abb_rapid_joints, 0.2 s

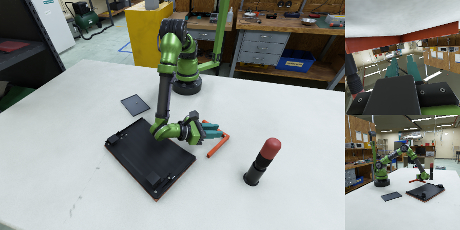R joints 43 54 0 94 23 109 -8, 388 -110 65, 25 92 -28, -96 26 -1, 23. Camera 678 -441 542, -65 33 -69, 47 88 -2
MoveAbsJ [42.9,54.2,-0.4,93.8,23.0,109.4,-7.8], vmax, fine, tool0;
g_MoveTo 23.3;

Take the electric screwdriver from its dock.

MoveAbsJ [40.8,48.9,-1.2,93.9,22.6,108.1,-5.8], vmax, fine, tool0;
g_MoveTo 29.3;
